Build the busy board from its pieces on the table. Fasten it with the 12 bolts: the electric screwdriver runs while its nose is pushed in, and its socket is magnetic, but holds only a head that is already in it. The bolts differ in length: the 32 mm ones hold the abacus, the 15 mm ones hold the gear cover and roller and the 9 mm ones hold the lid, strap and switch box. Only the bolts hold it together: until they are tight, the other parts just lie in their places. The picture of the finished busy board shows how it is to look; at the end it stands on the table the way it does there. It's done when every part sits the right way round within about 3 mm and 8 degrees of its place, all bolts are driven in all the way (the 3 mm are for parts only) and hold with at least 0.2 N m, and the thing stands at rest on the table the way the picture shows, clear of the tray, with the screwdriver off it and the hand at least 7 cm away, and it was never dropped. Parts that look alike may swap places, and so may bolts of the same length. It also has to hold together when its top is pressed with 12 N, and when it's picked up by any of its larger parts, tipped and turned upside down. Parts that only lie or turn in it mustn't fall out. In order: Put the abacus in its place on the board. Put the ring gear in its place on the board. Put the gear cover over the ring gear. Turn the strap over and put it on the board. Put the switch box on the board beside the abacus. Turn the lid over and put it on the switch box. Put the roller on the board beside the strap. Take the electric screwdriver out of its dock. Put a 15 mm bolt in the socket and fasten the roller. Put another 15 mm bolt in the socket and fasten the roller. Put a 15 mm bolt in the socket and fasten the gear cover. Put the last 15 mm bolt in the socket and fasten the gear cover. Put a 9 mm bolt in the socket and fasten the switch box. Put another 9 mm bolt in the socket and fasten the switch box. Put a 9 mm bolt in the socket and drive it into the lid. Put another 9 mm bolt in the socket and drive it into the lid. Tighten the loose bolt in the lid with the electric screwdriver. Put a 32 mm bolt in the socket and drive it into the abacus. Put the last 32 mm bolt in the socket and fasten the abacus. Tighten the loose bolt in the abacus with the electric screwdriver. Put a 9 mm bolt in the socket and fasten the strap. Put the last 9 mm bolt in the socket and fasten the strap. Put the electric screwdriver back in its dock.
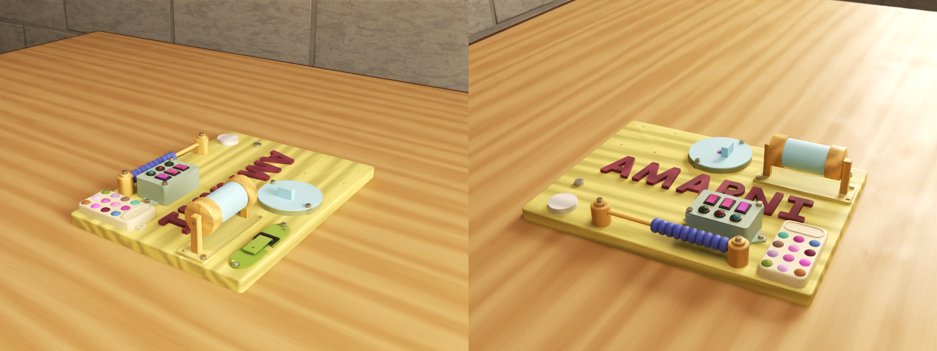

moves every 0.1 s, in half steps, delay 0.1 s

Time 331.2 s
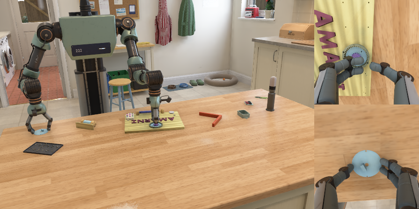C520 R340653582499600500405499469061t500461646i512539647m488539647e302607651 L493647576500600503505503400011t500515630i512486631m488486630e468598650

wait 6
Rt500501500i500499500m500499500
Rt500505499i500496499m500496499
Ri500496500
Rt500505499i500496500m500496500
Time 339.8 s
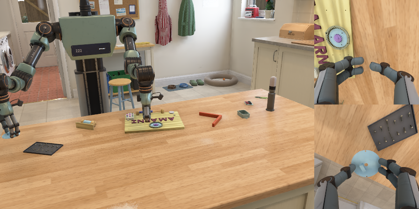C520 R331631530502600501583499444053t500465645i512535647m488535646e316592606 L483637559500600503505503400011t500515630i512486631m488486630e463584636

R496490476499466502500
R499492489500484500500
R500496500498496499500
R501496504
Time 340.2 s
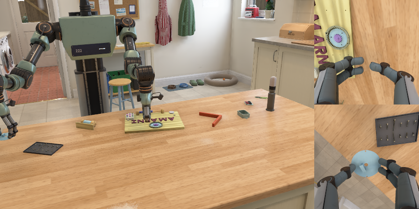C520 R330630524501600502595499467053t500465645i512535647m488535646e320588601 L483637559500600503505503400011t500515630i512486631m488486630e463584636

hold
hold
hold
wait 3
B500501500
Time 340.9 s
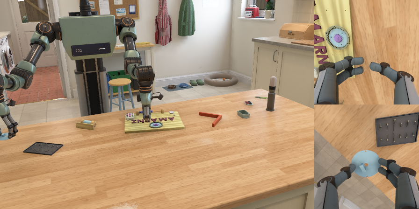C520 R330630524501600501595499468053t500465645i512535647m488535646e319588601 L483637559500600503505503400011t500515630i512486631m488486630e463584636

B500506500
B500513500
B500519500
B500525500
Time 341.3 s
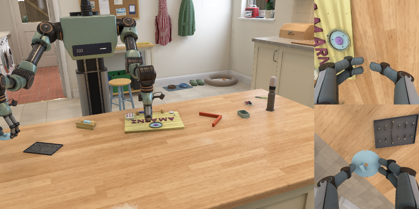C520 R333630525502600501595499468053t500465645i512535647m488535646e322588602 L486637560500600503505503400011t500515630i512486631m488486630e466584637

B500532500
B500538500
B500544500
B500549500
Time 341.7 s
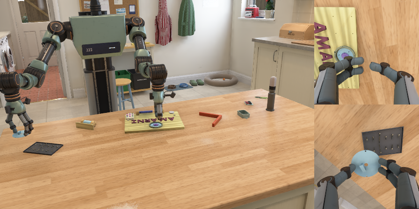C520 R347630530501600501595499468053t500465645i512535647m488535646e334588607 L500637565500600503505503400011t500515630i512486631m488486630e478584641

B500553500
B500556499
B500562499
B500564500
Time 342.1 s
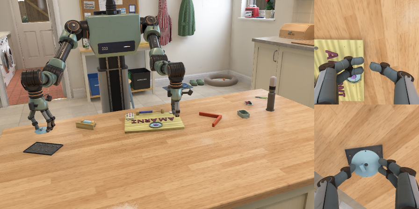C520 R369630538501600501595499467053t500465645i512535647m488535646e356588615 L522637573500600503505503400011t500515630i512486631m488486630e500584649

B500568500
B500569500
B500571500
B500572500
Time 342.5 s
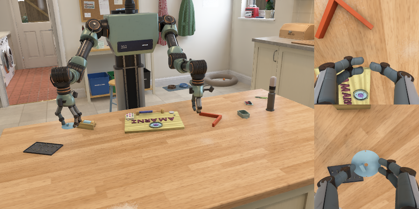C520 R398630548501600501595499467053t500465645i512535647m488535646e383588624 L550637583500600503505503400011t500515630i512486631m488486630e527584659

B500572500
B500573499
B500571499
B500571500
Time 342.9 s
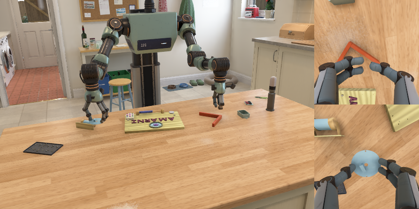C520 R427630559501600501594499467053t500465645i512535647m488535646e413588635 L580637594500600503505503400011t500515630i512486631m488486630e557584669

B500567500
B500565500
B500562500
B500559500
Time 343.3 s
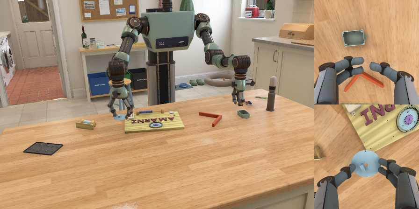C520 R455630569501600501594499467053t500465645i512535647m488535646e441588645 L608637604500600503505503400011t500515630i512486631m488486630e585584679

B500554500
B500550500
B500546499
B500540500
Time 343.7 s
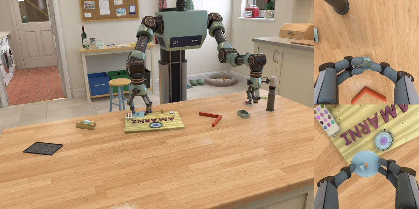C520 R477630577501600501594499467053t500465645i512535647m488535646e464588653 L630637611500600503505503400011t500515630i512486631m488486630e608584688

B500534500
B500527500
B500521500
B500515500
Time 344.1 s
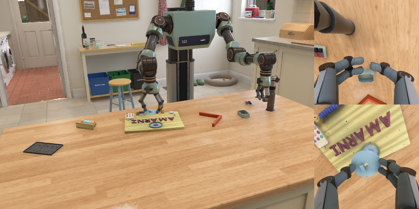C520 R491630582501600501594499467053t500465645i512535647m488535646e479588659 L643637616500600503505503400011t500515630i512486631m488486630e623584693

B500509500
hold
hold
hold
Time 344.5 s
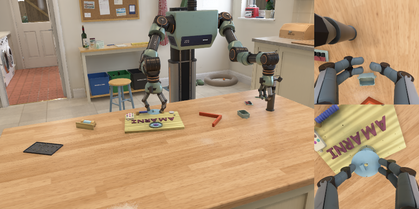C520 R494630583501600501594499467053t500465645i512535647m488535646e483588660 L646637617500600503505503400011t500515630i512486631m488486630e627584694

hold
hold
hold
hold
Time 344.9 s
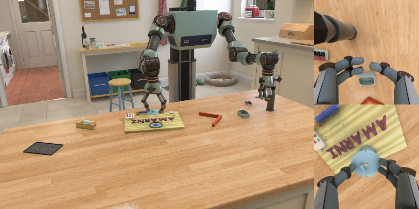C520 R493630583501600501594499467053t500465645i512535647m488535646e483588660 L646637617500600503505503400011t500515630i512486631m488486630e627584694

hold
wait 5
R501498502
R501506502
R503518503
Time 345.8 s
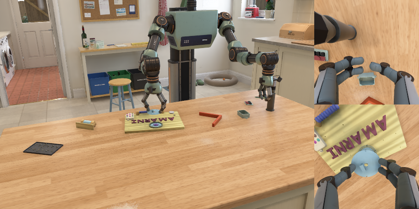C520 R493630582501600501594499467053t500465645i512535647m488535646e483588660 L646637617500600503505503400011t500515630i512486631m488486630e627584694

R505530503
R505536503
R505530503
R503522503500498500500
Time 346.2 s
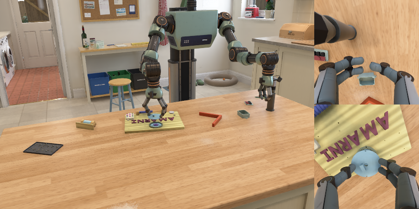C520 R494637583501600501594499467053t500465645i512535647m488535646e484590661 L646637617500600503505503400011t500515630i512486631m488486630e627584694

R503510503
hold
hold
hold
hold
